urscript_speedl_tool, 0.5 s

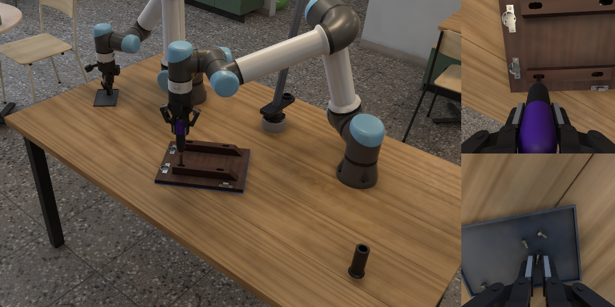R -499 1077 1946, 0 100 0, 10 0 100, 9. L -133 900 1380, -2 100 0, 98 2 -17, 31. Camera 1866, 2 59 81, 100 -4 0

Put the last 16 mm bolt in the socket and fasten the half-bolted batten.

speedl(in_tool([0.003, -0.001, 0.003, 0.00, 0.00, 0.00]), a=5) # right
rq_move(242) # right
speedl(in_tool([0.000, 0.000, 0.000, 0.00, 0.00, 0.00]), a=5) # left
rq_move(192) # left
